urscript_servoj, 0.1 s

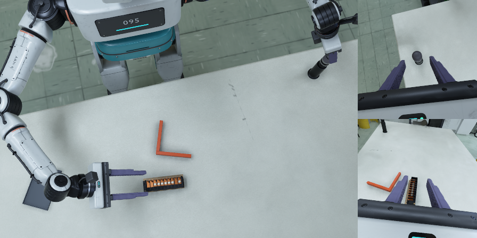R joints 81 38 -80 68 131 -62 113, 599 -74 195, 9 83 -56, 99 -11 0, 54. L joints 124 104 -103 110 61 -110 83, 296 647 214, 3 44 -90, 100 -7 0, 70. Torso joints 308. Base. Camera 727 7 1278, -27 7 -96, 22 97 1
servoj([1.4126, 0.6606, -1.3930, 1.1836, 2.2941, -1.0860, 1.9713]) # right
rq_move(147) # right
servoj([2.1617, 1.8129, -1.7992, 1.9211, 1.0688, -1.9249, 1.4480]) # left
rq_move(115) # left
set_torso([0.308])
set_base([0.000, 0.000, 0.0000])

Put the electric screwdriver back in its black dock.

servoj([2.1683, 1.7930, -1.7733, 1.9264, 1.0869, -1.9649, 1.4579]) # left
